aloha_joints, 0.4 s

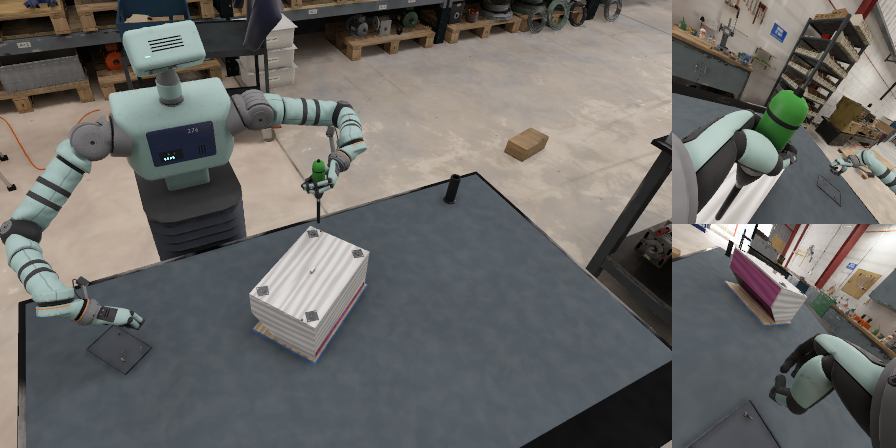R joints 34 54 -23 87 122 -78 -19, 500 -250 114, -12 26 -96, 53 83 17, 0, tips 15 30 90, 15 49 92, 6 36 61. L joints 1 77 15 119 144 -48 46, 418 261 365, -8 -96 -27, -100 7 5, 0, tips 13 -35 103, 18 -39 104, 4 -37 101. Torso joints 248. Base. Camera 1314 -112 1151, -64 34 -69, 42 90 5
[0.022, 1.351, 0.257, 2.077, 2.519, -0.834, 0.809, 0.00, 0.013, -0.035, 0.103, 0.018, -0.039, 0.104, 0.004, -0.037, 0.101, 0.593, 0.949, -0.397, 1.515, 2.128, -1.361, -0.332, 0.00, 0.015, 0.030, 0.090, 0.015, 0.049, 0.092, 0.006, 0.036, 0.061, 0.248, 0.000, 0.000, 0.000]

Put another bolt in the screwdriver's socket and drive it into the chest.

[0.021, 1.355, 0.259, 2.078, 2.519, -0.835, 0.811, 0.00, 0.020, -0.054, 0.094, 0.015, -0.021, 0.092, 0.004, -0.036, 0.101, 0.577, 0.851, -0.435, 1.324, 2.012, -1.326, -0.486, 0.00, 0.014, 0.029, 0.091, 0.015, 0.049, 0.092, 0.006, 0.036, 0.062, 0.248, 0.000, 0.000, 0.000]
